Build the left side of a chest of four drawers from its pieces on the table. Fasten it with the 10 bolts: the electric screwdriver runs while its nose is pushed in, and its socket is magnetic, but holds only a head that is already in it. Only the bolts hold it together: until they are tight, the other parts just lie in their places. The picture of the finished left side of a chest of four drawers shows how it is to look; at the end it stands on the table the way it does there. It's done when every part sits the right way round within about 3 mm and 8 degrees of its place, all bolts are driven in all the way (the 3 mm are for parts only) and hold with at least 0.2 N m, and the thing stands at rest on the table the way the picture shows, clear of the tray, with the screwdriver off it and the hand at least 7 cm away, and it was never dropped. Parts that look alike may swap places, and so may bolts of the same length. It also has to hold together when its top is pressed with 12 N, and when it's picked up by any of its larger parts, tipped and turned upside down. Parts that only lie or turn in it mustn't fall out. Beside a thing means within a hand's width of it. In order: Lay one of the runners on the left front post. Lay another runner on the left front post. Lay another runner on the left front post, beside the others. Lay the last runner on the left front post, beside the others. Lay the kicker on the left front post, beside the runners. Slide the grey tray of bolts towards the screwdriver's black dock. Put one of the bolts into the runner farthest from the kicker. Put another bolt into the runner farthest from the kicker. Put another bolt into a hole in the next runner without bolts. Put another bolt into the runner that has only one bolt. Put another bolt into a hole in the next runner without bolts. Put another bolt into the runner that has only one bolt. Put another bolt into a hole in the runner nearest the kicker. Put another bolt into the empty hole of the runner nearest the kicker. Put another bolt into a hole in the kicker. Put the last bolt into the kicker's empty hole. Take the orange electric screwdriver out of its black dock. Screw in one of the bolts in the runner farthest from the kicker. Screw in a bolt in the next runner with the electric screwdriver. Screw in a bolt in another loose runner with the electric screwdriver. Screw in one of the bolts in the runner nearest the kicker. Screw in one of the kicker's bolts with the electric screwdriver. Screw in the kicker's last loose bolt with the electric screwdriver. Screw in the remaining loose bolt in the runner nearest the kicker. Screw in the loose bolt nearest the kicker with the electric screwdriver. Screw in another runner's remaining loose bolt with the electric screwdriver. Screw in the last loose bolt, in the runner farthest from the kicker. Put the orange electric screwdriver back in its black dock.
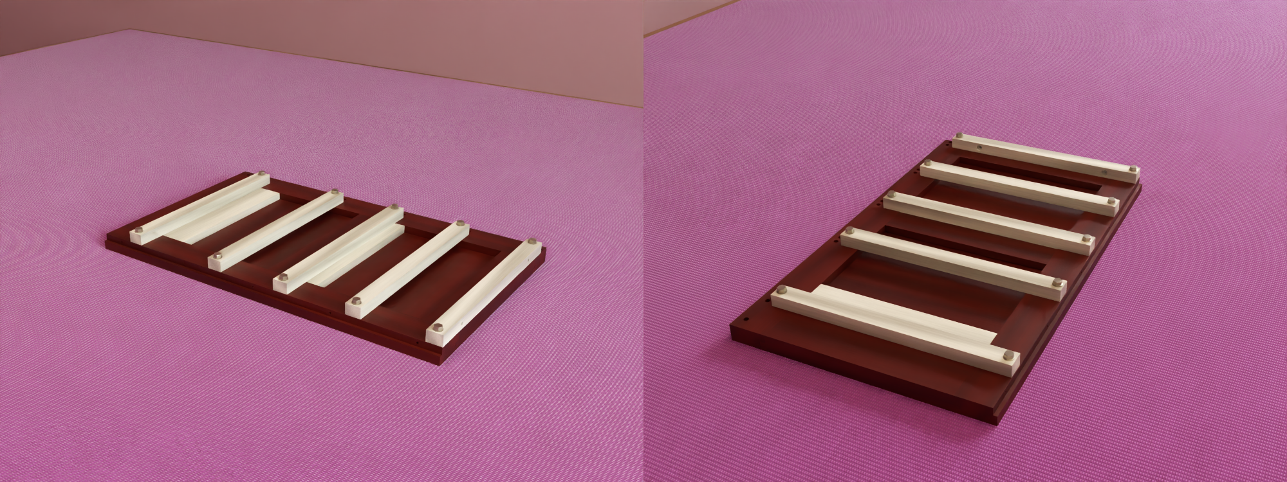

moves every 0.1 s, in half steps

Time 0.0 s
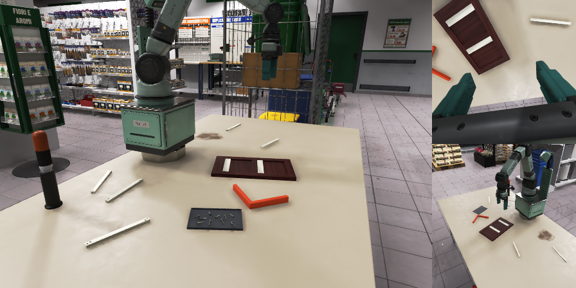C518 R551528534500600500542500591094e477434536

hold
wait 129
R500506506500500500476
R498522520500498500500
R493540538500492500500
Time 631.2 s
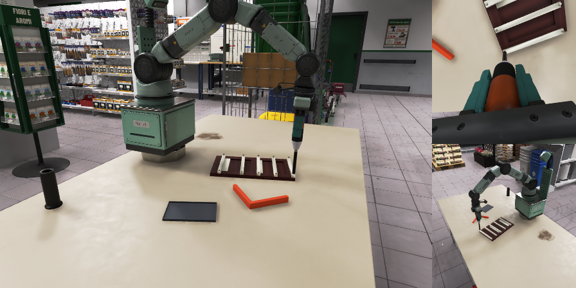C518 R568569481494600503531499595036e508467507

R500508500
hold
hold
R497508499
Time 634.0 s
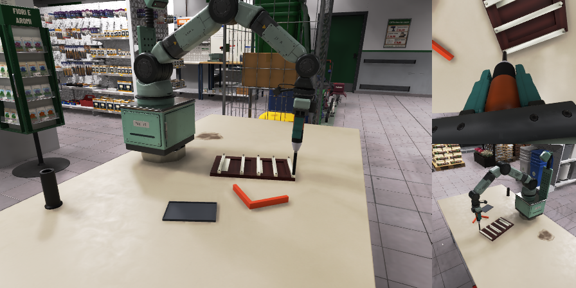C518 R568570481494600503531499595036e508468507

hold
hold
R499508498
hold
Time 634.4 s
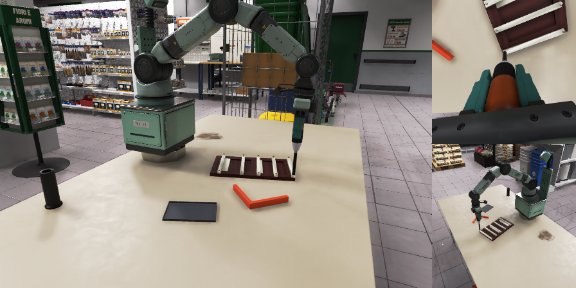C518 R568570481494600503530499595036e508468507

R500510500
R500508500
hold
hold
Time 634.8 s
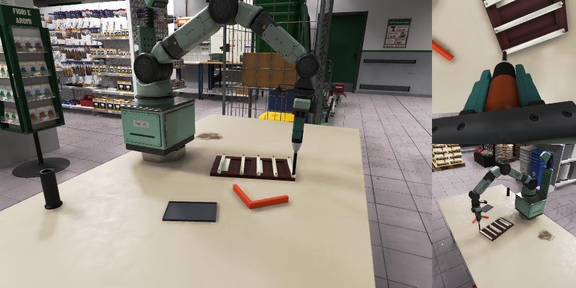C518 R568570481494600503531499595036e508468507

R500508500
hold
hold
hold
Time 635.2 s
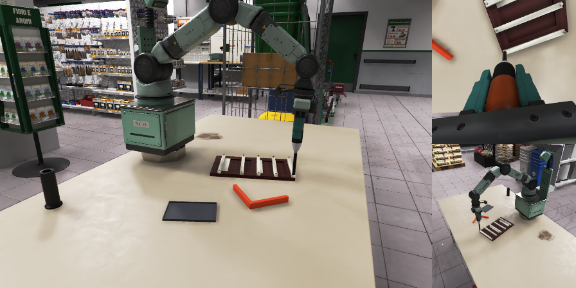C518 R568571481494600503530499595036e508468507

hold
hold
hold
hold
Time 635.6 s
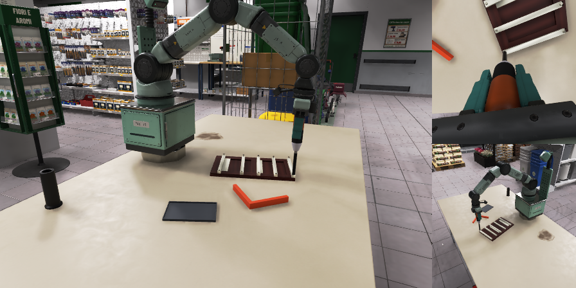C518 R568571481494600503530499595036e508468507

hold
hold
hold
R499508504496500499500
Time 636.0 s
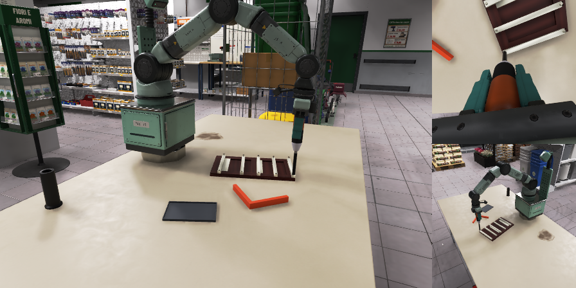C518 R568571481494600503530499595036e508468507

R502504518485500500500
R504500532476500503500
R506504544468500506500
R505510549464500505500
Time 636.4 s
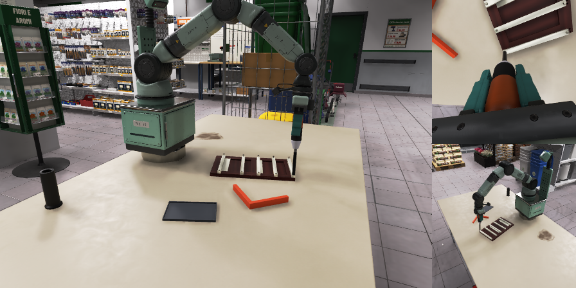C518 R568570486493599490530512595036e511466519

R505514549464500507500
R505512542468500506500
R503508530478500505500
R502498518
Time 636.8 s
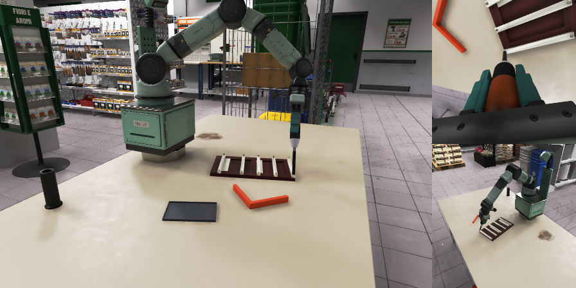C518 R570572496489592463529538588036e515468537

R502478514515502500500
R503462524532502496500
R508460546538500494500
R512470572538500494500
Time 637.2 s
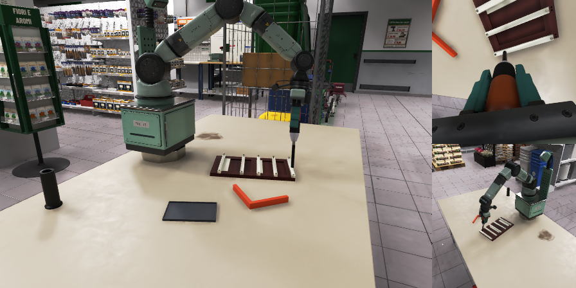C518 R571567502491598480530522593036e511463530

R513482580538500494500
R512490578536500493500
R510496564520500496500
R509500548
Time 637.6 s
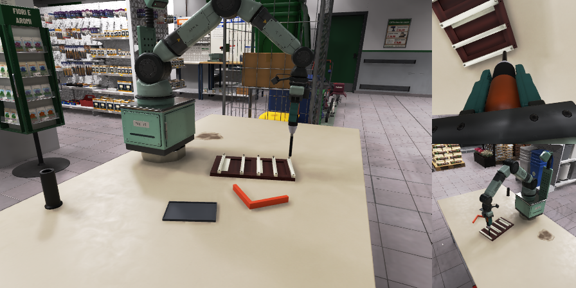C518 R573565517495600502531500595036e509461526

R506500525
R502498508
hold
hold
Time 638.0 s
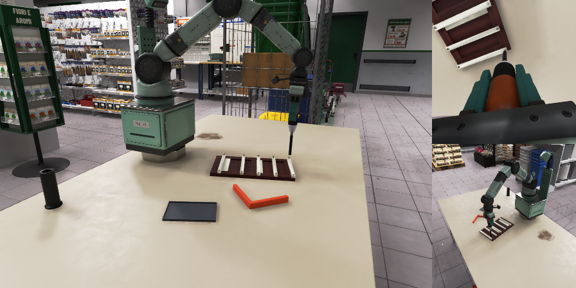C518 R574565520495600502531500595036e510461528

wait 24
R498500501
R497508503
R497512503
R499510503
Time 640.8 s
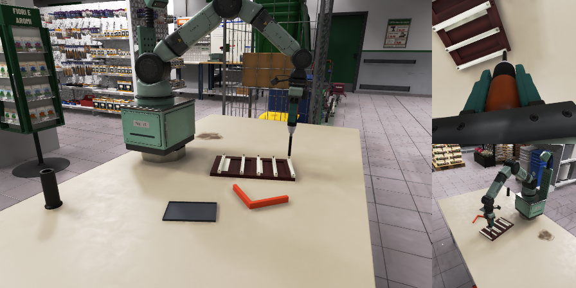C518 R573566521494600502531500595036e510462528

R500504500
R500504500
hold
R498504501
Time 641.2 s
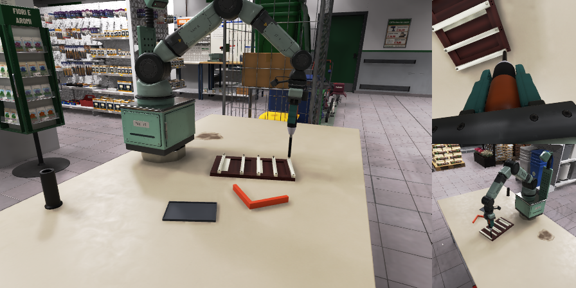C518 R573568521495600502531500595036e510462528

hold
R498502501
hold
hold
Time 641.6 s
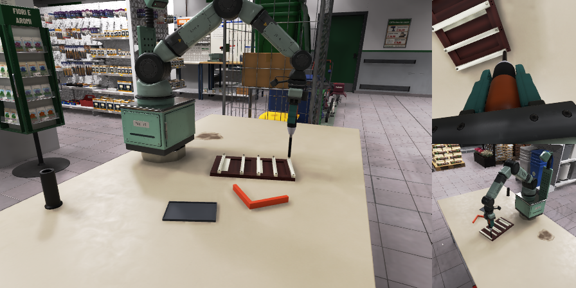C518 R573568521495600502531500595036e510462528

hold
hold
hold
hold
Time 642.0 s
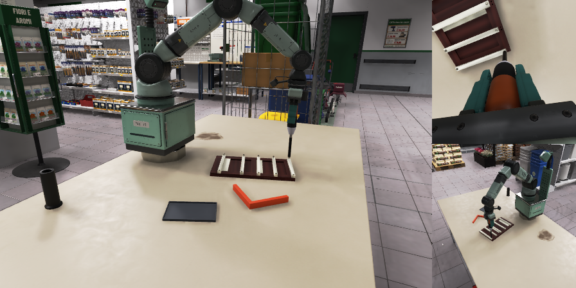C518 R573568521495600502531500595036e510462528

hold
hold
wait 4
R500504500
R500506500
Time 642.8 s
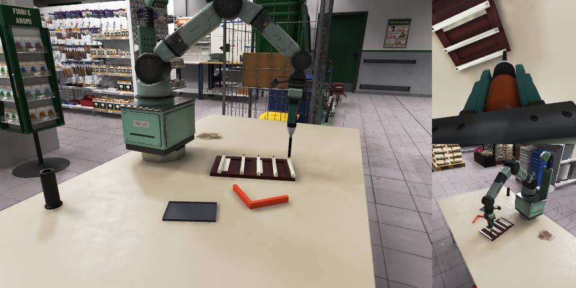C518 R573568521495600502531500595036e510462528

R500508500
hold
hold
R499506498500500500500
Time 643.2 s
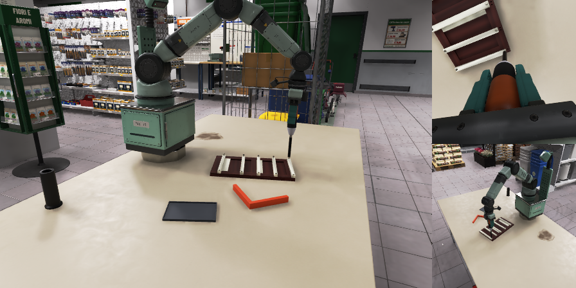C518 R573568521495600502531499595036e510462528

R498508501
hold
hold
R500506500
